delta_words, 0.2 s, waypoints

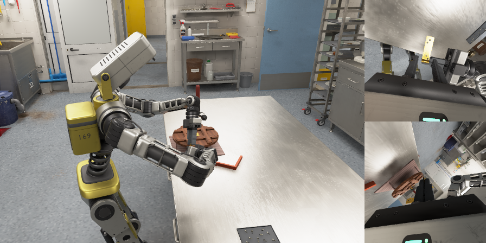R 18 768 1279, -45 41 79, -84 -48 -23, 1. L 37 729 1318, -4 87 -49, 45 -42 -78, 34. Base. Camera 926, -1 42 91, 100 1 0

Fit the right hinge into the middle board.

R right 0 open 1 L close 6 B500500500
